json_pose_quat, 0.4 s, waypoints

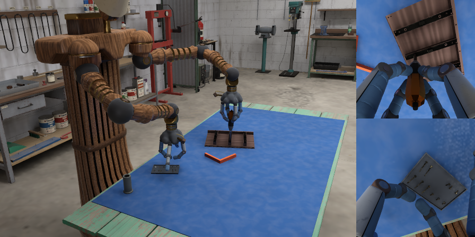R 469 -56 51, 0 -1 -100, -94 -34 0, 5, tips 0 -12 163, 141 0 162, 0 12 162, -145 0 159. L 639 377 173, 0 -1 -100, -71 71 -1, 24, tips 0 20 179, 22 0 178, 0 -24 179, -22 -1 178. Base. Camera 1338 -1448 866, -48 81 -33, 87 50 -3
{"right": {"position": [0.469, -0.056, 0.051], "rotation": [0.003, 0.817, -0.576, 0.000], "gripper": 0.005, "thumb": [0.000, -0.012, 0.163], "index": [0.141, 0.000, 0.162], "middle": [0.000, 0.012, 0.162], "ring": [-0.145, 0.000, 0.159]}, "left": {"position": [0.639, 0.377, 0.173], "rotation": [0.001, 0.384, -0.923, 0.006], "gripper": 0.024, "thumb": [0.000, 0.020, 0.179], "index": [0.022, 0.000, 0.178], "middle": [0.000, -0.024, 0.179], "ring": [-0.022, -0.001, 0.178]}, "base": [0.000, 0.000, 0.000]}

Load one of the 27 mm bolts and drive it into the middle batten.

{"right": {"position": [0.468, -0.056, 0.051], "thumb": [0.000, -0.013, 0.163], "index": [0.146, 0.000, 0.157], "middle": [0.000, 0.012, 0.163], "ring": [-0.146, 0.000, 0.157]}, "left": {"position": [0.639, 0.378, 0.169], "rotation": [0.002, 0.384, -0.923, 0.009], "gripper": 0.010, "thumb": [-0.004, -0.004, 0.164], "index": [-0.005, 0.001, 0.161], "middle": [-0.002, 0.012, 0.156], "ring": [0.014, -0.001, 0.153]}}
